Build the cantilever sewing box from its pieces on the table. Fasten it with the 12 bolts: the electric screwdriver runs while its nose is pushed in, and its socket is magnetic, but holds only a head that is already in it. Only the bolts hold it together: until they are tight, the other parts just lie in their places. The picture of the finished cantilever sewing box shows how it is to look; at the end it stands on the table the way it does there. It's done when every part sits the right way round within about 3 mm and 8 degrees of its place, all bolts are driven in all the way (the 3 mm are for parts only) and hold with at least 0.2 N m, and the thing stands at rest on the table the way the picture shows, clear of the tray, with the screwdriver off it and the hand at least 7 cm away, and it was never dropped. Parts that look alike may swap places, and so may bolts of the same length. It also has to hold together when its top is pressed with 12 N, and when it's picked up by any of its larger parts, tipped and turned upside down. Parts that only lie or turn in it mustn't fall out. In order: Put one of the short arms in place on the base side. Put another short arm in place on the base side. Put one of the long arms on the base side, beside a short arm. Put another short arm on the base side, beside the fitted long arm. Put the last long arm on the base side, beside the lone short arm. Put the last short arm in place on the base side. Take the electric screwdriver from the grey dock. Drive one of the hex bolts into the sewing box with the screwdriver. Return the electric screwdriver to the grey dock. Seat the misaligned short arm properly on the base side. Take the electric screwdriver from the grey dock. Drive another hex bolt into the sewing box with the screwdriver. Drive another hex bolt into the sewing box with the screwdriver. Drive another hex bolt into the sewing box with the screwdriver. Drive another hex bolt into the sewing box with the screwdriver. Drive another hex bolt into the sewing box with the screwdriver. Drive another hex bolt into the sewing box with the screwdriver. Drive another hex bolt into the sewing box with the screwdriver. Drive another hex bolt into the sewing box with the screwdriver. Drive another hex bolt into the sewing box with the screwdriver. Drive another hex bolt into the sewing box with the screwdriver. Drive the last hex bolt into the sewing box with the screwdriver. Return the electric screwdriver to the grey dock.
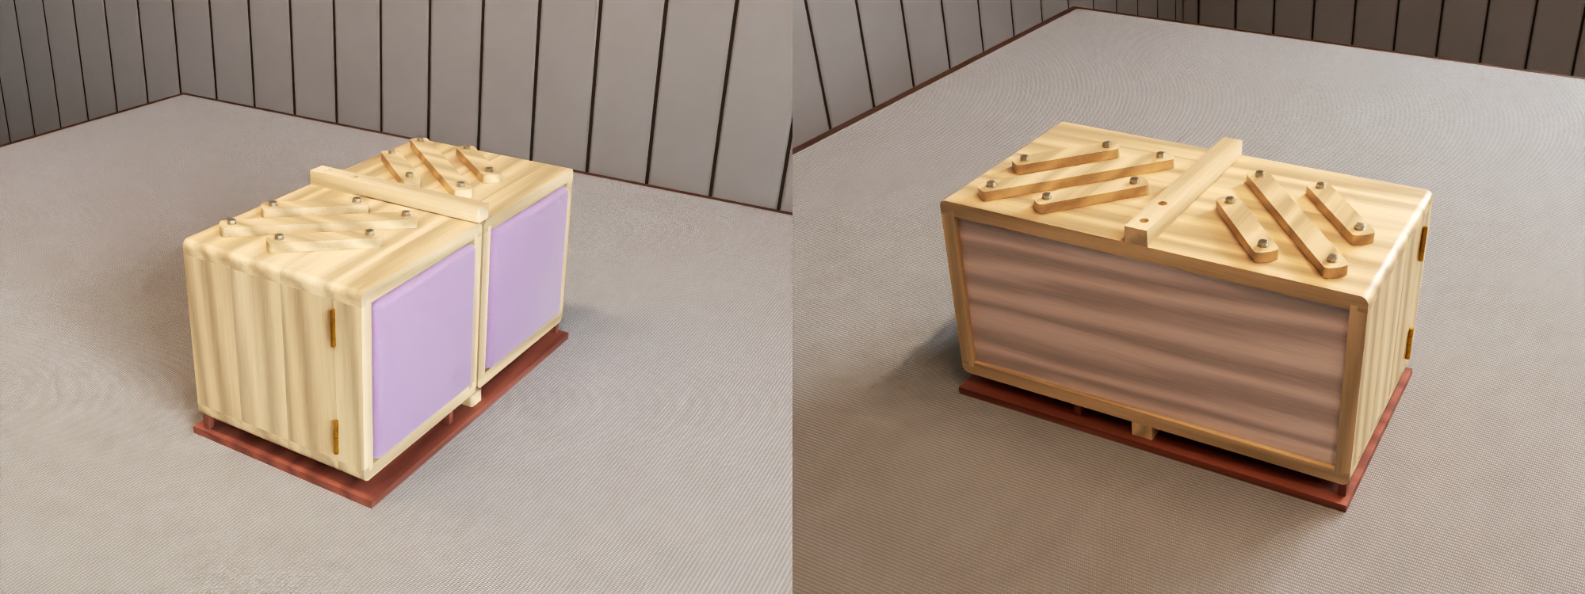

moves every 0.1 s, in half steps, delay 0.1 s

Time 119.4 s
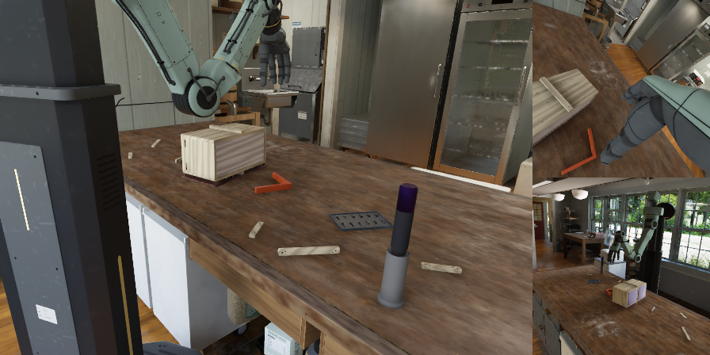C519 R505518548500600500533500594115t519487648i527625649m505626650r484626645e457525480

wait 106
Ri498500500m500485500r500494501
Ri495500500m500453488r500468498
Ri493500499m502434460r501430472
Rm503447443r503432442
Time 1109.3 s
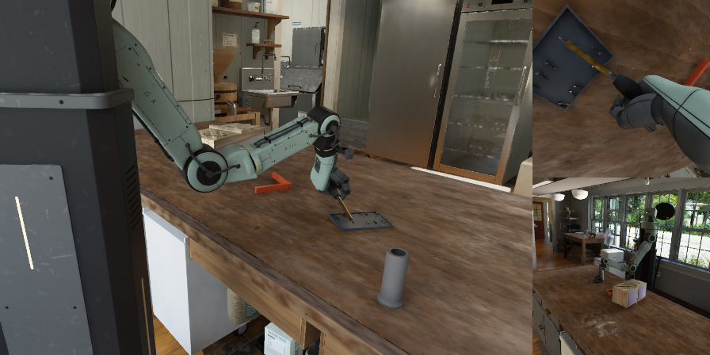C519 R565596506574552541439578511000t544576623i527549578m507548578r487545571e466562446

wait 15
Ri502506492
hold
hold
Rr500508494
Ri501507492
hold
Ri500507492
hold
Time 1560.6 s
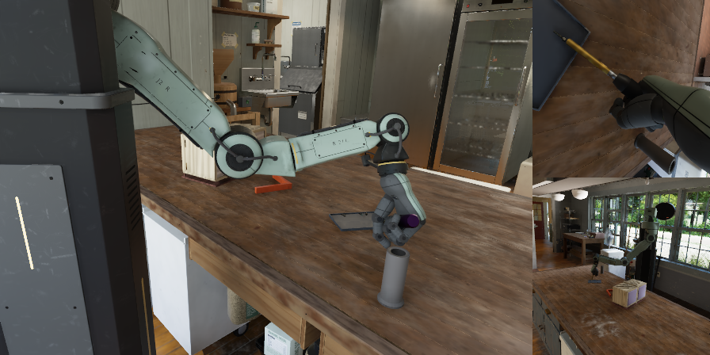C519 R567599425447577464585549481000t544576623i527550577m507548577r486545571e487549433

R500500512
R499498516
R499498521
R500498526
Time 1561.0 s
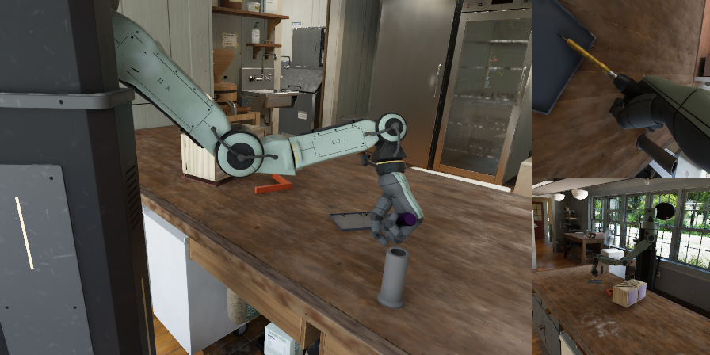C519 R566600428447577464585549481000t544576623i527550577m507548577r486545571e488548435

R501498529m500505497r501502497
R500498531
R500498531
R500496531
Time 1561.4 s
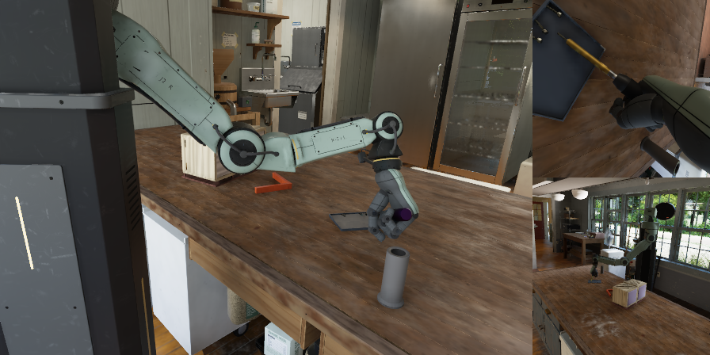C519 R566600435447577464585549481000t544576623i527550577m507549577r487545571e488547437

R500496526
R500498519
R498500511r499502498
R499500502
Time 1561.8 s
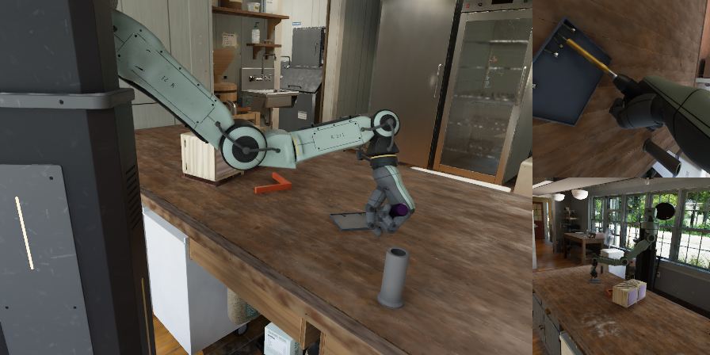C519 R566600440447577464585549481000t544576623i527550577m507549577r487545571e489546440

R499498494m500504496
R500498493
R500500493
R500502496501500498500
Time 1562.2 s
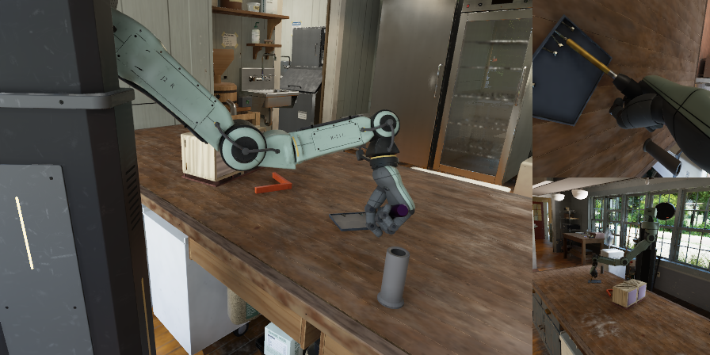C519 R566600439447577464585549481000t544576623i527550577m507548577r487545571e488547440

R500504500
R500502500
hold
hold
hold
